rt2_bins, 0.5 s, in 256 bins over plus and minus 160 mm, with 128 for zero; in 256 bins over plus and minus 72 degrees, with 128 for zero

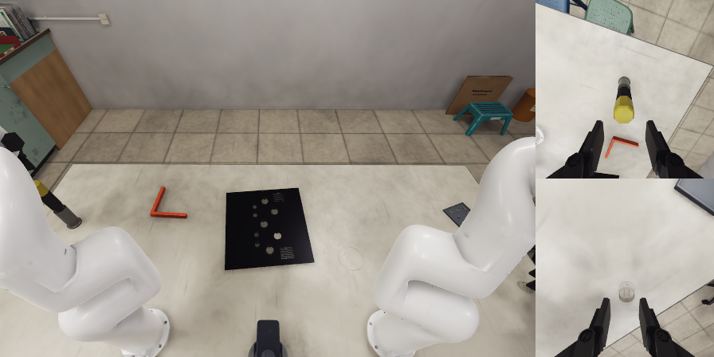R 190 -772 66, 0 0 -100, 75 -67 0, 37. L 409 698 270, 0 0 -100, 95 30 0, 54. Camera -82 0 806, 66 0 -75, 0 -100 0

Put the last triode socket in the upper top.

0 128 123 104 128 128 127 148 128 128 128 128 128 128 101
